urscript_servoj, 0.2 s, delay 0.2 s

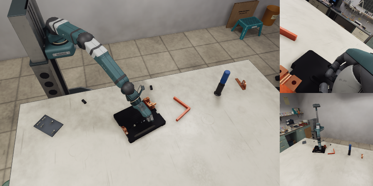R joints 57 76 47 13 18, 516 -658 25, 24 -2 -97, 32 -94 10, 7, tips 18 31 106, 18 63 108, 6 44 74. Torso joints 606. Base. Camera 290 -1282 1047, 17 62 -76, 97 -26 0
servoj([0.9953, 1.3288, 0.8172, 0.2248, 0.3127])
rq_move(236)
set_thumb([0.018, 0.031, 0.106])
set_index([0.018, 0.063, 0.108])
set_middle([0.006, 0.044, 0.074])
set_torso([0.606])
set_base([0.000, 0.000, 0.0000])

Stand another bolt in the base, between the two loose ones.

servoj([1.0074, 1.2689, 0.8679, 0.2343, 0.3101])
set_thumb([0.018, 0.032, 0.106])
